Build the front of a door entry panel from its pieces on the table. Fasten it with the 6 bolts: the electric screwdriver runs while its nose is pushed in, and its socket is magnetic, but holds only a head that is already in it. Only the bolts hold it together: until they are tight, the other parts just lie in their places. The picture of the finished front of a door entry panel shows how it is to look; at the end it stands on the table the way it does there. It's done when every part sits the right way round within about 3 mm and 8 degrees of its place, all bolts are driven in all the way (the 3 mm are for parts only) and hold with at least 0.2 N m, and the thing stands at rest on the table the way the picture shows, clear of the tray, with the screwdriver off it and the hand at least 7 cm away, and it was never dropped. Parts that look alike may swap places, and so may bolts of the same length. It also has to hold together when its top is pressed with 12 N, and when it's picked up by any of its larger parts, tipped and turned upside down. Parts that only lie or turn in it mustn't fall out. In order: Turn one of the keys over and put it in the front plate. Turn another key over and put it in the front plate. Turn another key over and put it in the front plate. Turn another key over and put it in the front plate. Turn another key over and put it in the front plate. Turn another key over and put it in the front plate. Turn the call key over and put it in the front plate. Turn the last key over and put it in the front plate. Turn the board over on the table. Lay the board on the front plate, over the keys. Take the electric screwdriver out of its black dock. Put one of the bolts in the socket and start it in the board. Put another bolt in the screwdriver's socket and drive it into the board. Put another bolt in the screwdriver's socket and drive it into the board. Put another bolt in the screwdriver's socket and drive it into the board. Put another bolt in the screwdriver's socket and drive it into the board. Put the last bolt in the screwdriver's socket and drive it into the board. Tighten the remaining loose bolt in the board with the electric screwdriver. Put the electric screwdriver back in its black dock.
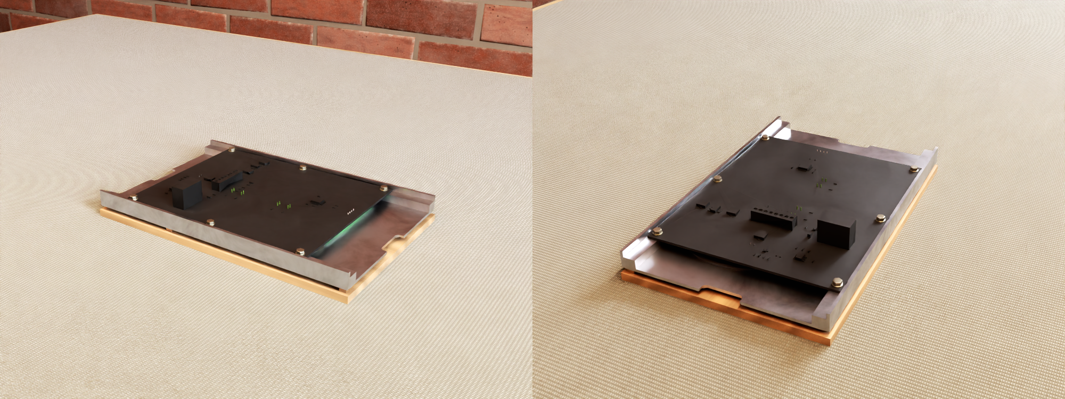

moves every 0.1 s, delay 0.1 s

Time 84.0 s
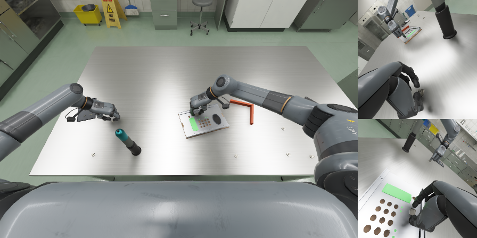C560 R524654352500600499400500496009t517529624i525564625m506544567r487542560e600577294 L410658342501600500402501482001t517466608i525441609m506456575r487460567e381576260 E500560

Ri500499500
hold
R500498500t500499500i500502500m500500502r500500502
R500495500m500500505r500499504
R500491500t500498500m500500506r500499505
R500486500m500500505r500499504
R500482500m500500503
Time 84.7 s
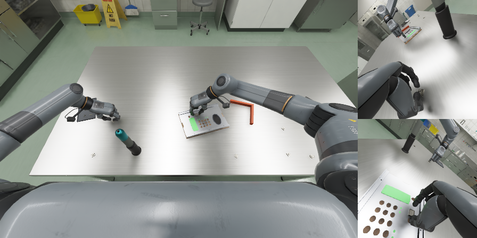C560 R524651352500600499400500496011t516527624i525566625m506544572r487541564e601575294 L410658342501600500402501482001t517466608i525441609m506456575r487460567e381576260 E500560

R500479500
R500481500m500500501r500500501
R500489501
hold
R500500500
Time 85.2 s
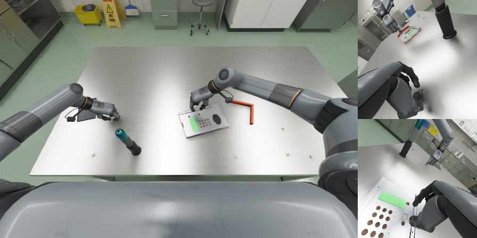C560 R524643352500600499400500496011t516527624i525566625m506544575r487540566e603571294 L410658342501600500402501482001t517466608i525441609m506456575r487460567e381576260 E500560

hold
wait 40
L501501500
L501503501
L501504501
L500504501
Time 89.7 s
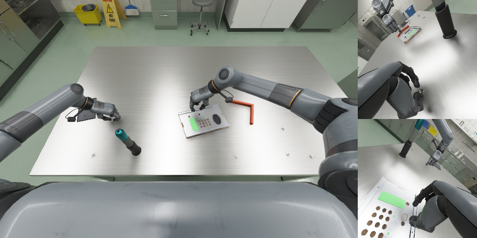C560 R524643352500600499400500496011t516527624i525566625m506544575r487540567e603571294 L410659343501600500402501482001t517466608i525441609m506456575r487460567e381577261 E500560

L500503500
L500502500
L500502499
L500502499
L500502500
